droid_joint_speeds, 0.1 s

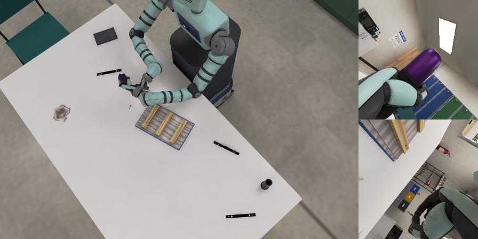R joints 61 17 -62 96 7 -93 25, 583 18 161, 81 -51 -29, 53 84 -1, 0, tips 15 34 91, 16 44 92, 6 36 59. L joints 51 12 -9 78 128 -56 39, 576 -18 345, -37 -87 31, -93 36 -12, 0, tips 31 -52 87, 16 -28 65, 4 -27 62. Torso joints 219. Base. Camera 833 875 1909, -19 -29 -94, -76 65 -5

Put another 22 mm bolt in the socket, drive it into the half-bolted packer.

[0.00, 0.00, 0.00, 0.00, 0.00, 0.00, 0.00, 1.00, 0.000, 0.000, 0.000, 0.000, 0.000, 0.000, 0.000, 0.000, 0.000, 0.10, 0.05, 0.00, -0.01, -0.02, 0.04, 0.09, 1.00, 0.000, 0.000, 0.000, 0.000, 0.000, 0.000, 0.000, 0.000, 0.000, 0.000, 0.000, 0.000, 0.00]
